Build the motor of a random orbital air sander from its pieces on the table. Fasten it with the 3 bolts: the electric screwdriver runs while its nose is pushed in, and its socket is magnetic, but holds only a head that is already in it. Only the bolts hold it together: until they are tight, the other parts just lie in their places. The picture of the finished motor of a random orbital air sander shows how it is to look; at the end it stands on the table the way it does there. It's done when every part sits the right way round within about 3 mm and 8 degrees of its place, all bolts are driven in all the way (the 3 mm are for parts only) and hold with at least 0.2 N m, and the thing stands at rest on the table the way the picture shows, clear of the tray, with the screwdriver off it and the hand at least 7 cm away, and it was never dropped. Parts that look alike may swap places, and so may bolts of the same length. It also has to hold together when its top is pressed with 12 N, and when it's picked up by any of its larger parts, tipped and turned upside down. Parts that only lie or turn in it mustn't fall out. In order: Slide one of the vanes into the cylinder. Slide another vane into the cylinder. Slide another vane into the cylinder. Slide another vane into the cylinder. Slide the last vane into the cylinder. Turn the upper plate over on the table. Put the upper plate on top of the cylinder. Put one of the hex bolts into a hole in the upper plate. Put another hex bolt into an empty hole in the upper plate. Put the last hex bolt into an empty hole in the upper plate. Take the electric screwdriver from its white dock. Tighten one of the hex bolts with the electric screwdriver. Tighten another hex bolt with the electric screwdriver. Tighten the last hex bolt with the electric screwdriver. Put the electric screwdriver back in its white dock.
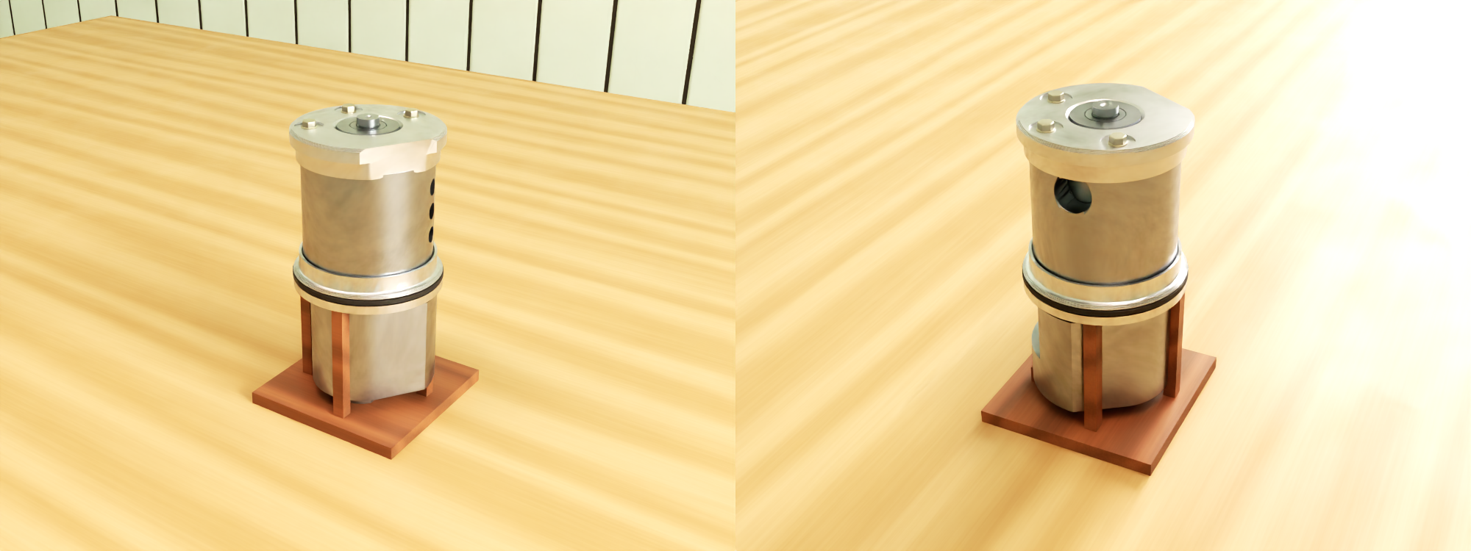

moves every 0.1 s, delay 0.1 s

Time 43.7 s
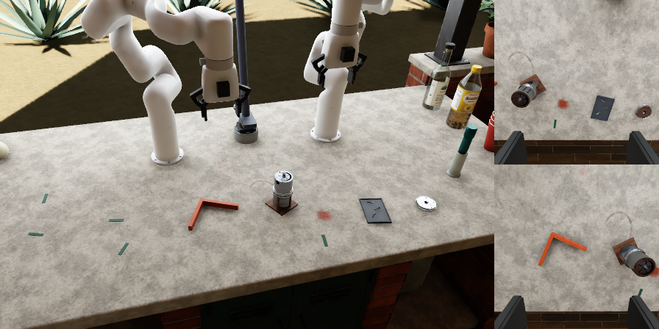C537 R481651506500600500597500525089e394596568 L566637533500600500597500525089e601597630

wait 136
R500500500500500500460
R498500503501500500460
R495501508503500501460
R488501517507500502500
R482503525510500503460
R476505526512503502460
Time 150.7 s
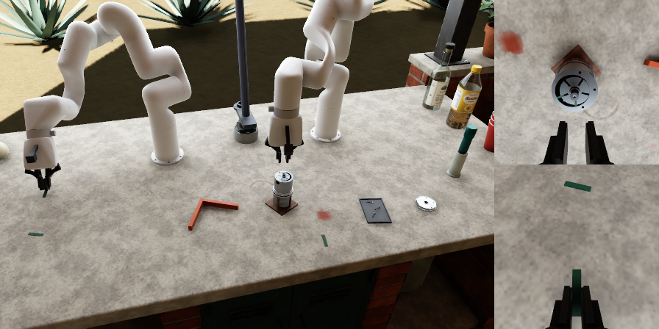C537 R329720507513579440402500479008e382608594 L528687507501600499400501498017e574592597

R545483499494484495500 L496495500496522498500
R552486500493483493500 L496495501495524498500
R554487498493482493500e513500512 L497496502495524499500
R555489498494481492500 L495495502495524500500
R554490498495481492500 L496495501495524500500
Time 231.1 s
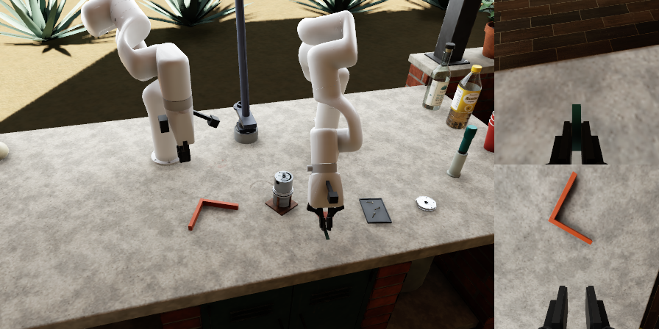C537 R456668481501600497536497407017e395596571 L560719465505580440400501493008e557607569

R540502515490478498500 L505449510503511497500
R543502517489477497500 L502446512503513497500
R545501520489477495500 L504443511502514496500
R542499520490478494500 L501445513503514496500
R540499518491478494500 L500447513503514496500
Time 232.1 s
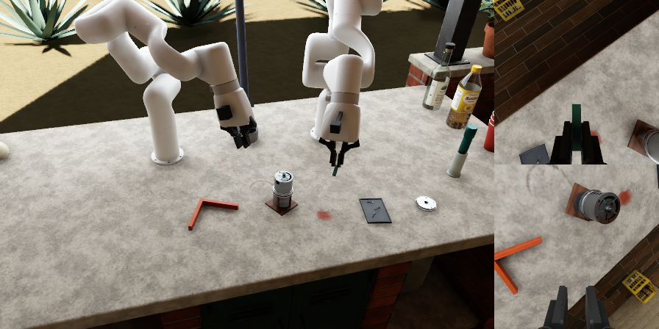C537 R498668499530592475586462464017e389598567 L562666476490583446408512537008e581591608

R539503514495477489500 L503458513499514498500
R539501513497479489500 L500475516495515501500
R540502515497479489500 L496491518492517504500
R541502513498480489500 L493510520489519508500
R538504510499482490500e517501465 L492522521487519512500
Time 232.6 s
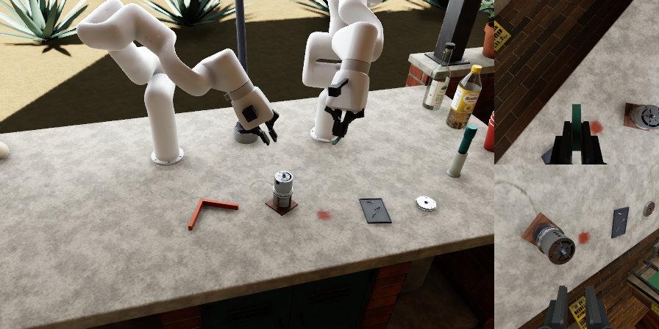C537 R521669508556582486583444505017e396597553 L562648485473579445423517562008e588593623

R533505506499486492500 L493529523487519514500
R524507503500490495500 L493527522488519515500
R515507501500495497500 L493526522489520515500
R509506498 L493527522489520515500
R504505499500500499500 L493528522490520516500
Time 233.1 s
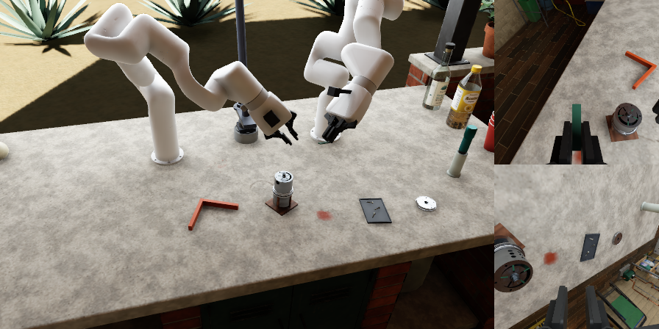C537 R534672511565576497575437521017e404597543 L558661496437555445444516581008e612600626

L493530521491520517500
L493529521492520518500
L492528522494519517500
L493525520495518516500
L493524518496517516500
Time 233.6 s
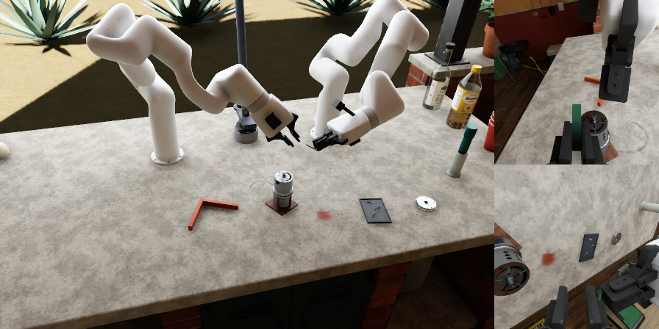C537 R535673510565576497574436520017e404597542 L553676508409524466470516594008e632612615

L492518514497514513500
L491512510498511509500
L492505505499507505500
L494501502
L496499500
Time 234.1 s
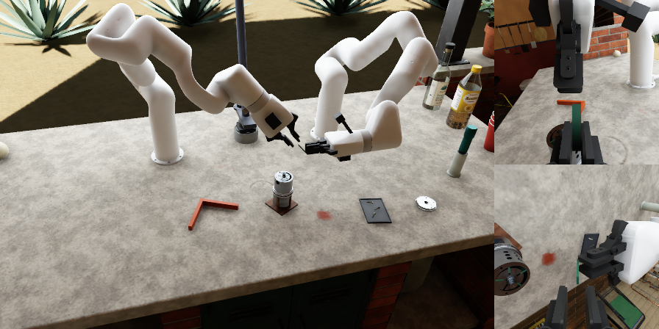C537 R535673510565576497574436520017e404597542 L549683513401506484485516598008e640621605

L498499500
hold
hold
hold
hold
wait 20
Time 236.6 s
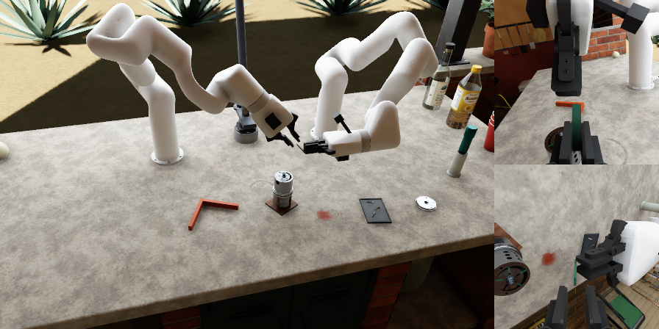C537 R535673510565576497574436520017e404597542 L548683513401506485486516598008e640621605

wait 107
R500501500
R501503500
R502505500501499500500
R504507500
R505507499
R506506501
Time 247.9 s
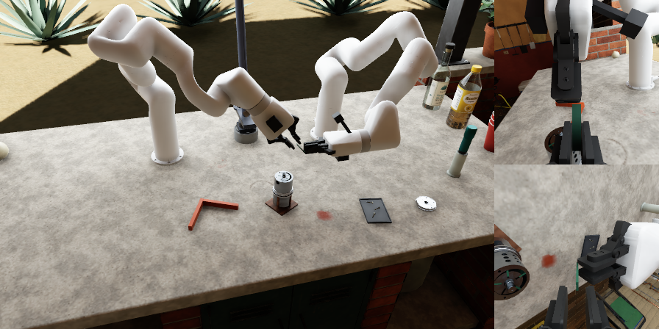C537 R536675510565576498574436521017e405597541 L548683513401506485486516598008e640621605

R504504499
R503502500
hold
R501500500
R500500500500500500483
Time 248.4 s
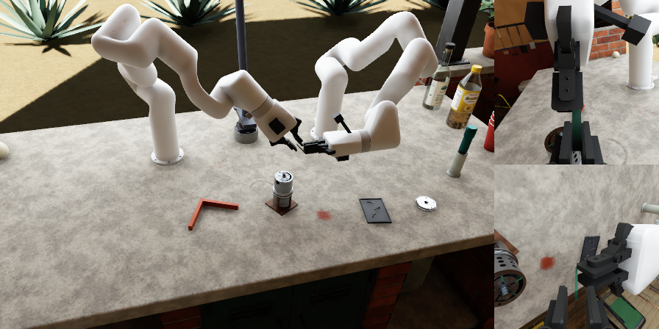C537 R538677510565576498574436521017e408597540 L548683513401506485486516598008e640621605

hold
hold
hold
hold
hold
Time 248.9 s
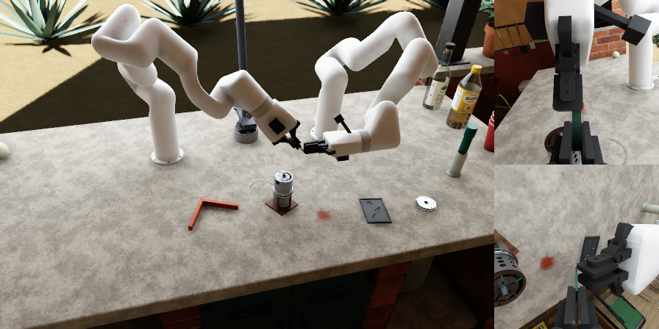C537 R538677510565576498574436521002e408597540 L548683513401506485486516598008e640621605

hold
hold
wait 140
R500500500500500500514
R500500500500500500504
R501501500
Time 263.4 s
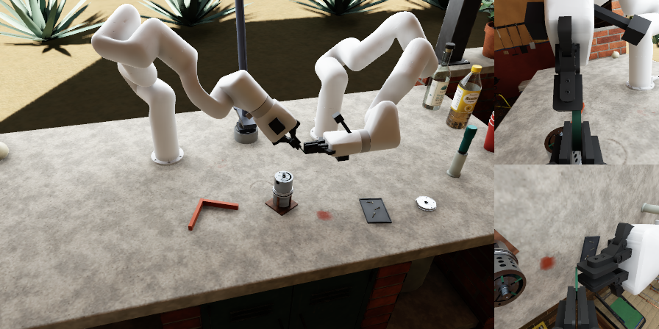C537 R538677510565576498574436521007e408597540 L548683513401506485486516598008e640621605

R502502500
R502502500
R501502500
hold
hold
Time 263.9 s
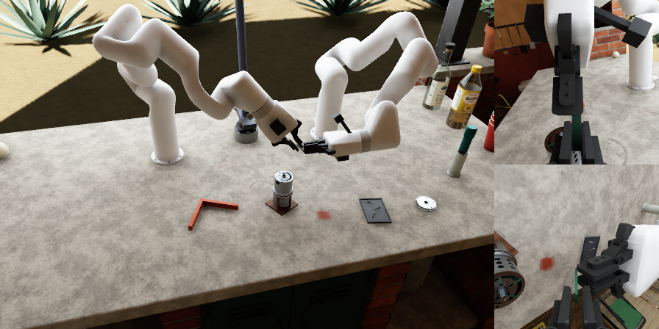C537 R538678510565576498574436521010e409597540 L548683513401506485486516598008e640621605

hold
R500500500500500500490
hold
hold
hold
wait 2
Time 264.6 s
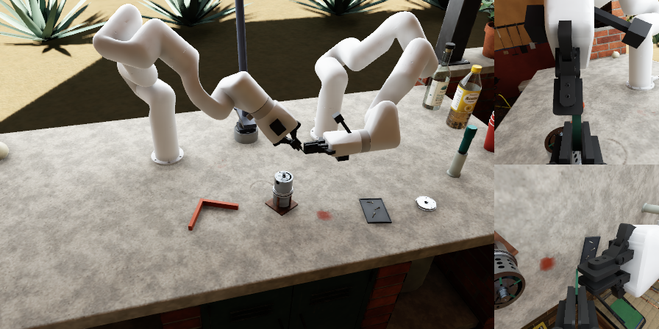C537 R538678510565576498574436521002e409597540 L548683513401506485486516598008e640621605

hold
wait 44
L500500500500500500515
L500500500500500500509
hold
hold
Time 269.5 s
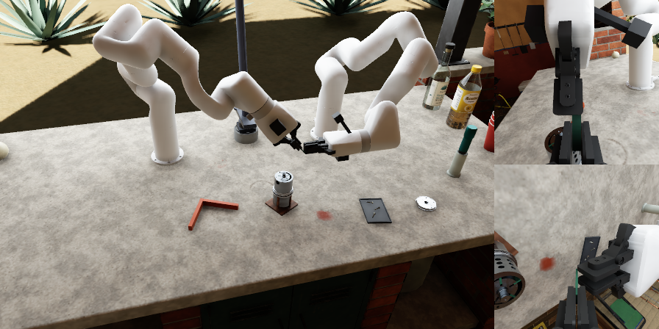C537 R538678510565576498574436521001e409597540 L548683513401506485486516598010e640621605

hold
hold
L501500500
R499499500 L505500501
R498498500 L510499500
R497497499499501501500 L515496499501497498500
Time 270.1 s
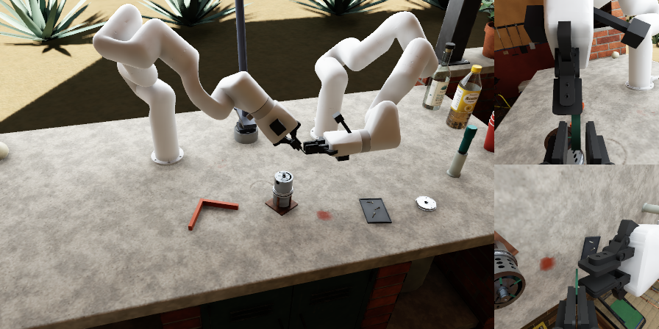C537 R538678510565576498574436521001e409597540 L549683513401506485486516598017e640621606

R496496497499503504500 L518491497502494495540
R495496493498505509500 L517487492503490491540
R493496489497507513500 L514484486504487488540
R493499487497509517500 L509482483505484485540
R493501485498511520500 L508480481507481484540
